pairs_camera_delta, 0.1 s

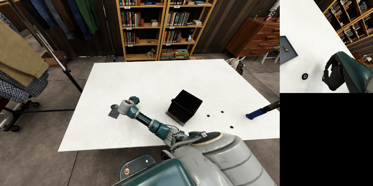R -42 103 768, 26 54 80, 8 -84 54, 0, tips 18 37 106, 19 53 108, 7 44 66, -10 42 58, -21 41 53. Base. Head -22 52. Camera 714, 0 -61 -79

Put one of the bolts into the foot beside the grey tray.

position x=-2 y=-5 z=-10 rotation rx=-0.1 ry=-9.4 rz=-3.5 thumb thumb_x=+0 thumb_y=+2 thumb_z=-1 index index_x=+1 index_y=-3 index_z=-1 middle middle_x=+0 middle_y=+0 middle_z=+2 ring ring_x=+0 ring_y=-1 ring_z=+1 little little_x=+0 little_y=+0 little_z=+2 | base forward=+0 left=+0 turn_left=+0.0 | head pan=-0.1 tilt=+0.0
